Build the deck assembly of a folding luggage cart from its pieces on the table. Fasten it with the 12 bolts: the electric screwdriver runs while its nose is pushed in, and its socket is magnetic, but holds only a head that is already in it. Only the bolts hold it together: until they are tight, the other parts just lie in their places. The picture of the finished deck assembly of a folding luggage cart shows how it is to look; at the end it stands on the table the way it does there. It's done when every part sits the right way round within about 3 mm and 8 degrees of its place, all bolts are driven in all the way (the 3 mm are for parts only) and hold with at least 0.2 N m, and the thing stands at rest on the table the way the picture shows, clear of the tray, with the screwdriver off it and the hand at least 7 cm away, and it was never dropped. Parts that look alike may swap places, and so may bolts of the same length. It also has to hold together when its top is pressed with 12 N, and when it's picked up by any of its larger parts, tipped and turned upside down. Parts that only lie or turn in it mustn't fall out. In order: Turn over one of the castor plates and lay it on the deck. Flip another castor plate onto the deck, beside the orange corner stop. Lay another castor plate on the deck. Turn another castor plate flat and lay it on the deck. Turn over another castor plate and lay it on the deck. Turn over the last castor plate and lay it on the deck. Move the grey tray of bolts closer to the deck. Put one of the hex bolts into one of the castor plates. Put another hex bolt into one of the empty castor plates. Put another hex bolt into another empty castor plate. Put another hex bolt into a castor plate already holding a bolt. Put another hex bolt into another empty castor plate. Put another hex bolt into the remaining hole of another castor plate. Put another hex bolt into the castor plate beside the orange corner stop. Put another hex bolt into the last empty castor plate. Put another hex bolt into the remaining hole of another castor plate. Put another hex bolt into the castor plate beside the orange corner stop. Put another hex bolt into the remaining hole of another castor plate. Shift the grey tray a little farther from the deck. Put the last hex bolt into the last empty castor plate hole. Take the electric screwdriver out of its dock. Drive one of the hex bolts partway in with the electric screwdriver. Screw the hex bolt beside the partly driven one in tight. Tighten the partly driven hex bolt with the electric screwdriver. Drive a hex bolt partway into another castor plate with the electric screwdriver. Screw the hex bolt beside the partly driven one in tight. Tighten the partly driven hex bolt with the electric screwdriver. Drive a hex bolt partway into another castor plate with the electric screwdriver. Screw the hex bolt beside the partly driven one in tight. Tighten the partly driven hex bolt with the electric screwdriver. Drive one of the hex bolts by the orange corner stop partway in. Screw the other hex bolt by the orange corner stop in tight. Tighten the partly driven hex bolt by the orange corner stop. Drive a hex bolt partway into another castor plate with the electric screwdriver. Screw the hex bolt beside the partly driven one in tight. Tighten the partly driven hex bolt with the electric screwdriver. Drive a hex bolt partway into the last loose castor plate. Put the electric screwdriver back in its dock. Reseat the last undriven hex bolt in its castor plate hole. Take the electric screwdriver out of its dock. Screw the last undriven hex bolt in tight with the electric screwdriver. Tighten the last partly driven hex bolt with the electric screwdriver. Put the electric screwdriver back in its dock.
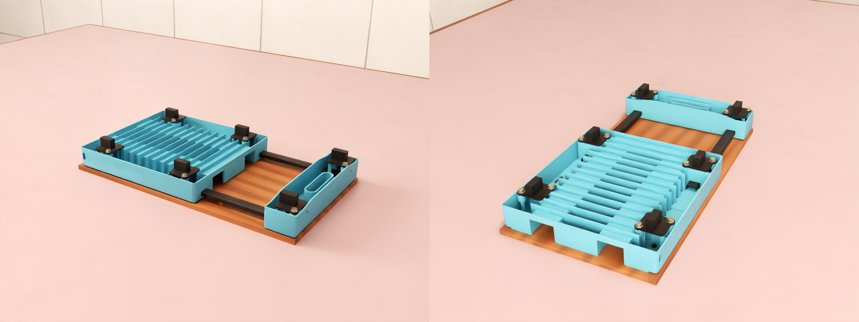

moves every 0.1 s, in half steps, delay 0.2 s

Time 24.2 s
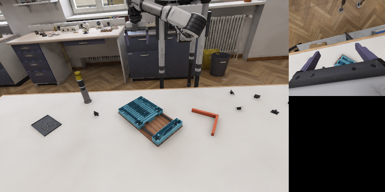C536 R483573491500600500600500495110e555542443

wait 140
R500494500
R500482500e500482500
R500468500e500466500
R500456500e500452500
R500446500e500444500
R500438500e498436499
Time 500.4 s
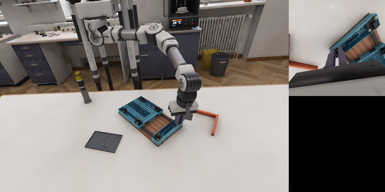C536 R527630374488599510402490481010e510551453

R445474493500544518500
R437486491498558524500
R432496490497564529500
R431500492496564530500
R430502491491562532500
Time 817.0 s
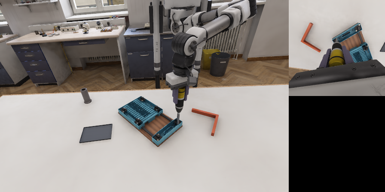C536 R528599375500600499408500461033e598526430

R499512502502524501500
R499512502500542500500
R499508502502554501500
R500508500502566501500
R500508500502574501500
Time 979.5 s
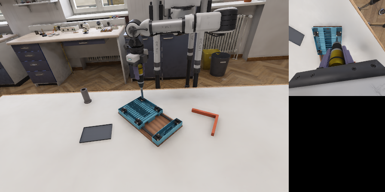C536 R486596423501600499559500581033e575535417

R496512502
R500508500
R500506500
R500508500
R500510500
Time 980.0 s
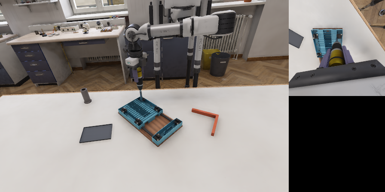C536 R485599424500600500559500581033e574537416

R500512500
hold
R501510498
hold
hold
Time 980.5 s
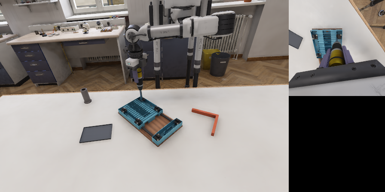C536 R485600425501600501559499581033e574537416

hold
hold
hold
R500508500
hold
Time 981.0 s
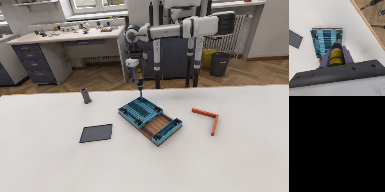C536 R485601424501600500559500581033e574537416

hold
hold
hold
hold
hold
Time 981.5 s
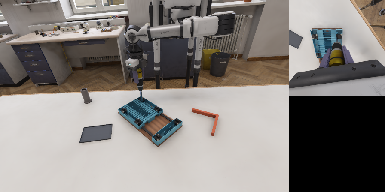C536 R485601424501600500559500581033e574538416

R500508500
hold
hold
hold
hold
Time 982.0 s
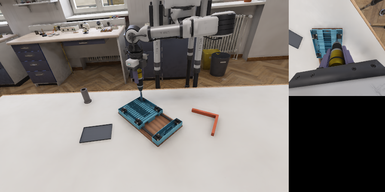C536 R485601424501600500559500581033e574538416

hold
R500508500
hold
hold
hold
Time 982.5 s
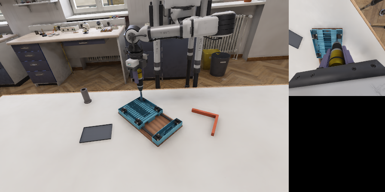C536 R485601424501600500558500581033e574538416

hold
R500506500500502500500
hold
hold
hold
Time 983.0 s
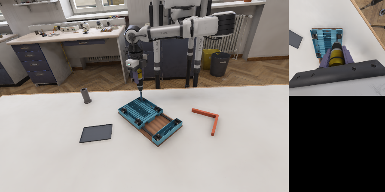C536 R485601424501600500559500581033e574538416

hold
hold
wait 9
R497506495505500497500
R490502487512500492500
R484504479517500486500
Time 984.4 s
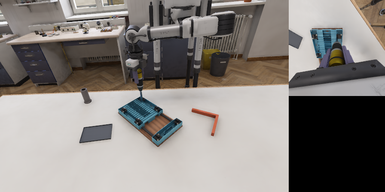C536 R485601424501600500559499581033e573538416

R478506474523500482500
R476510469525500479500
R474512468526500478500
R478516471525500479500
R481516476521500484500
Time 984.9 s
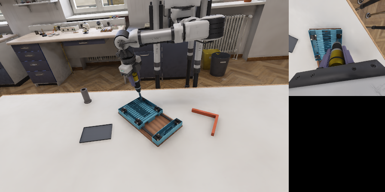C536 R479601418516597520557474578033e558541413

R487512484515500489500e457504501
R492506491507500495500e475488502
R497494497
R498480499500500500500
R493456502
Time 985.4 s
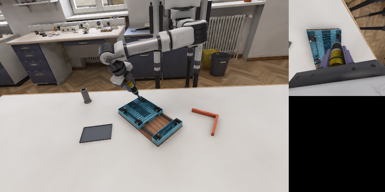C536 R476603413528590534552457573033e547542413

R483434504e486480504
R460428513494492500500
R440432522487482500500
R422444531482476500500
R414456535480474502500
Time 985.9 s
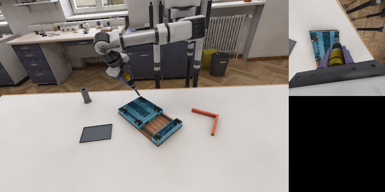C536 R470590415526591532549459577033e542535414

R410468536482472503500
R407476537482472503500
R405482535483472504500
R405488535483472504500
R407494537483472504500
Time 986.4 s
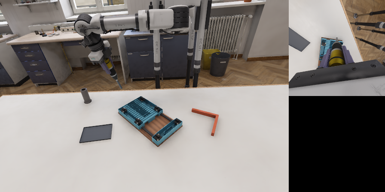C536 R446581424518596521529474592033e524528420

R407498537484474507500
R407500537484474507500
R408502535486472507500
R408506535486474507500
R406510534486474507500
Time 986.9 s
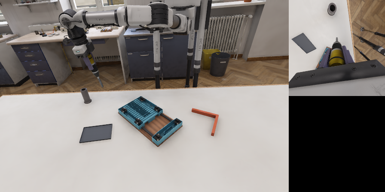C536 R421580434509599511505489599033e504526430

R409516534488474508500
R416524532488476508500
R444546521492484506500
R475568508
R497578497
